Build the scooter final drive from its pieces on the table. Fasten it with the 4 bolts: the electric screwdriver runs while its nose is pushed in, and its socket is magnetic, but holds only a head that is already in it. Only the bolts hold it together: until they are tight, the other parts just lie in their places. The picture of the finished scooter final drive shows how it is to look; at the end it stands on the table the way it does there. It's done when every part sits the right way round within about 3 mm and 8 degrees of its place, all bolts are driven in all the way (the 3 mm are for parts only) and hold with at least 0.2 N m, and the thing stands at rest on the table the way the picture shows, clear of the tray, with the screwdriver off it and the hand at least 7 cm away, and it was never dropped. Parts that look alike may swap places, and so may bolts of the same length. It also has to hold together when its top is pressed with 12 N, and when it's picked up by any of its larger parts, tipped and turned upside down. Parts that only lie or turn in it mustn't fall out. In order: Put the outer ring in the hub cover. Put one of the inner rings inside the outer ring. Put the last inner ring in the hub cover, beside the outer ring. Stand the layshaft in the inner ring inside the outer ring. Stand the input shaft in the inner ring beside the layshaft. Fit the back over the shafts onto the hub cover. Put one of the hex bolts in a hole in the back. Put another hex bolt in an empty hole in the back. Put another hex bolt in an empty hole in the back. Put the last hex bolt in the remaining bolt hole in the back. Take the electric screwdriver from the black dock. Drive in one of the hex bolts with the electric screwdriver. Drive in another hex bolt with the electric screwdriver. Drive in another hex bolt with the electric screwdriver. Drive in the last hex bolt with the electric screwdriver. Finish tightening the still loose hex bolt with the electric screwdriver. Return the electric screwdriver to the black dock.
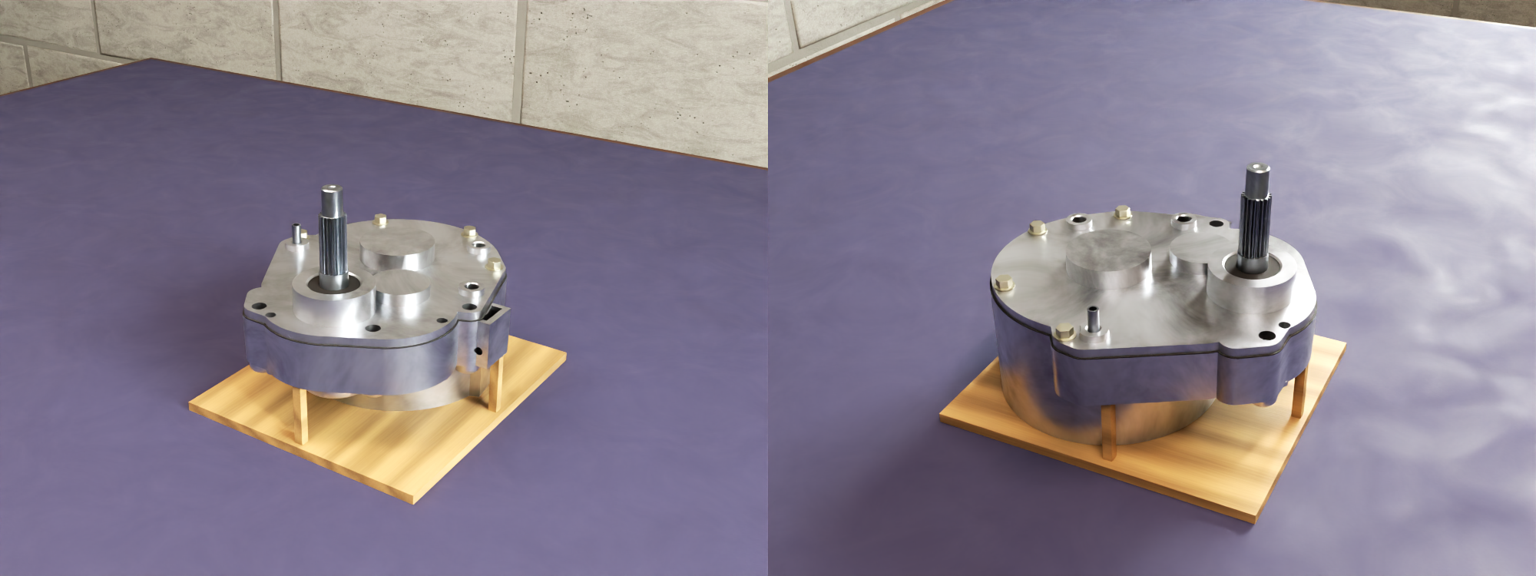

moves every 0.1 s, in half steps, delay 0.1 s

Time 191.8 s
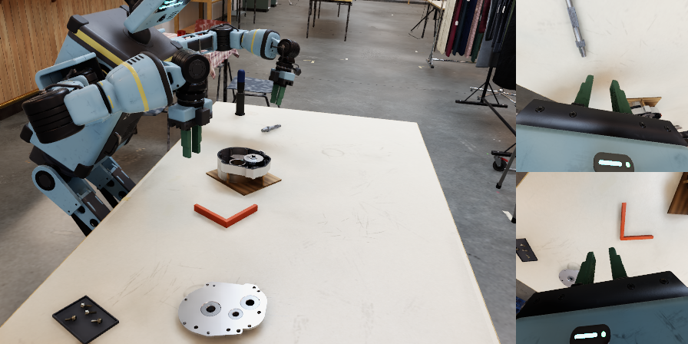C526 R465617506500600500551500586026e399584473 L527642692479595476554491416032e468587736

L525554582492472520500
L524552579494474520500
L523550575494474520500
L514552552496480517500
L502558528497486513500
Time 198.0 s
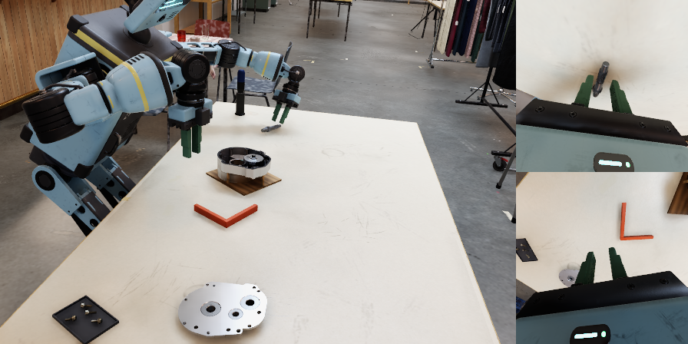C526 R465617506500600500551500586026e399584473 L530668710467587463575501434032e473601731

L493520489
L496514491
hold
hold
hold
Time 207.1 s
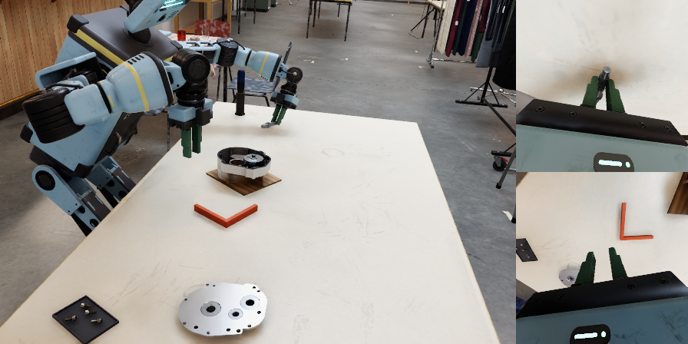C526 R465617506500600500551500586026e399584473 L528664706467586462572497431016e471598733

L487448419473538482500
L483458401466546475500
L484466393463550472500
L484468393462550470500e505498495
L483468391464550469500
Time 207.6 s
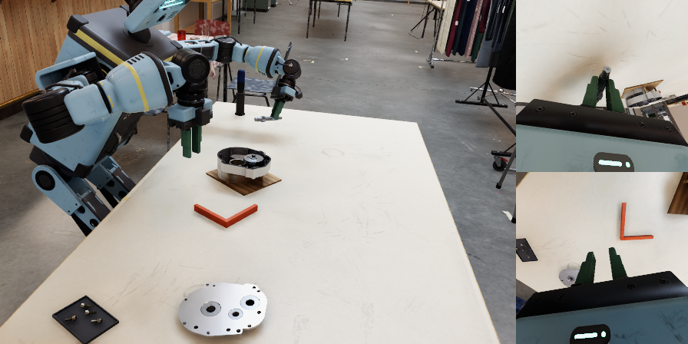C526 R465617506500600500551500586026e399583473 L524653680468581451533460414016e470597735

L485466389464548467500
L485466391463546465500
L486464394463546463500
L482466393462544461500
L479470392464542461500e519508475
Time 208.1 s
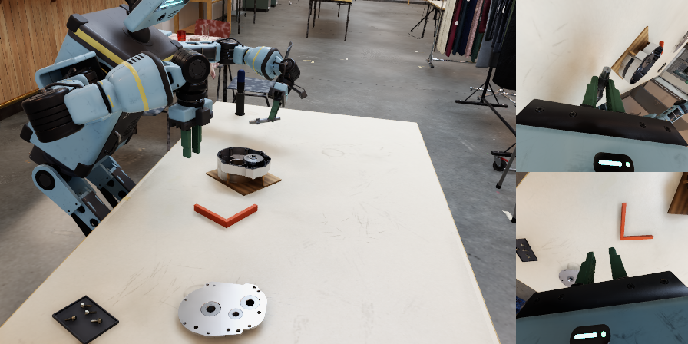C526 R465617506500600500551500586026e399583473 L519644651470573438477432431016e474599730

L484468393464542461500
L486468394466542459500
L484468395465538457500
L482466395465538455500e524512462
L482464395465536455500
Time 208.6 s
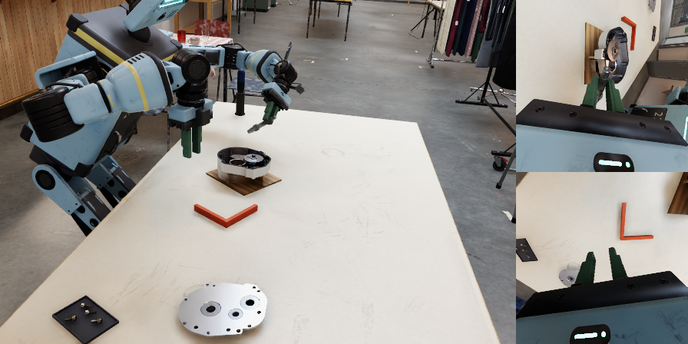C526 R465618506500600500551500586026e399583473 L514635619472562427425438477016e481602720

L482462393464536453500
L484462393466534450500
L484466393466532450500
L484468393466530450500
L485474399468528452500e518518434
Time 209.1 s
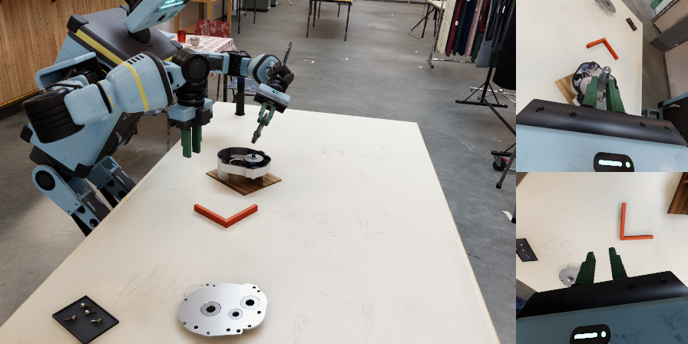C526 R465617506500600500551500586026e399583473 L510626592473551418405474515016e487608704

L489498418474522459500
L492522440481514470500
L497538470488506484500
L500536492
L500522502500502500500
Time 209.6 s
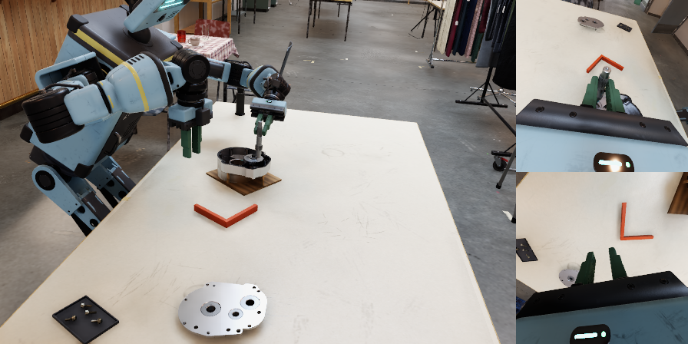C526 R465618506500600500551500586026e399583473 L508631578474544414404500529016e488615694

hold
L500500500500500500500
hold
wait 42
L500502500
L500512498
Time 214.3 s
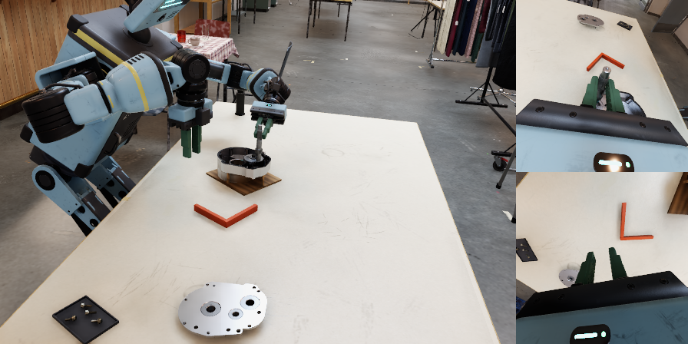C526 R465617506500600500551500586026e399583473 L508632578474545414404500529016e488616694

L500522498
L500526498
L500528500
L498526500
L498518500
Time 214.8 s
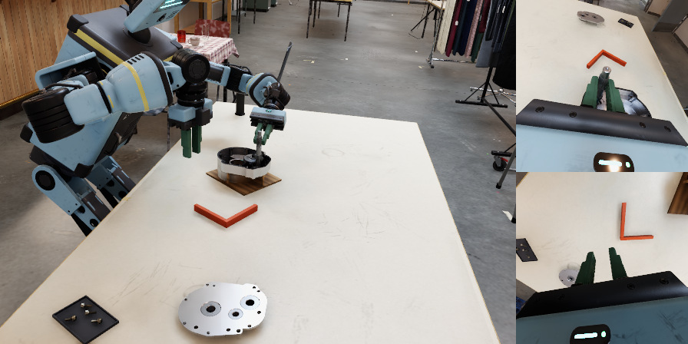C526 R465617506500600500551500586026e399583473 L508639578474544414404500529016e487619694

L500510500
hold
hold
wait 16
L498502500
L496506501
